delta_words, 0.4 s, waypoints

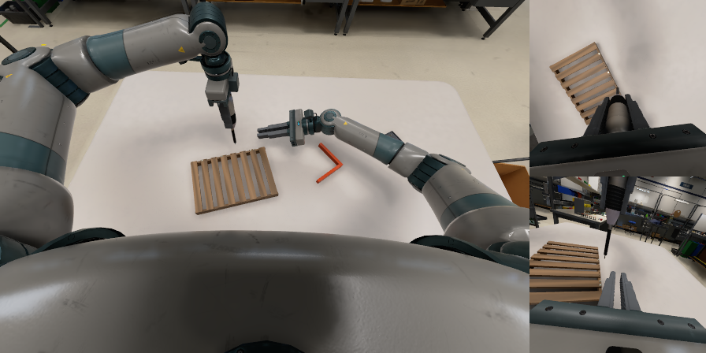R -15 616 469, -95 32 6, 3 -9 100, 12. L -114 488 427, -1 100 0, 6 0 100, 36. Base. Camera 708, 0 91 42, 100 0 0

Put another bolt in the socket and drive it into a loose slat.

R right 112 down 9 near 2 tipaway 3 ccw 2 tipright 13 close 2 L right 12 down 37 near 8 tipaway 0 close 35 B500500500
